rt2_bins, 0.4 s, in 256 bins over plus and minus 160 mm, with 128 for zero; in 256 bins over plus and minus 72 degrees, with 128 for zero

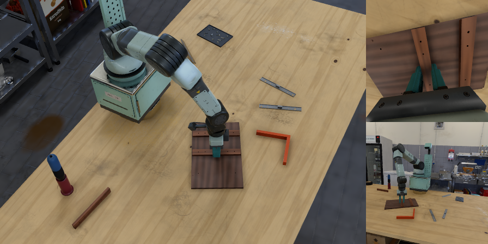R 415 -77 24, 0 0 -100, -48 87 0, 25. Camera 917 -1001 1465, -37 53 -77, 86 51 -6

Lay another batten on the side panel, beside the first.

0 128 128 130 128 128 128 148
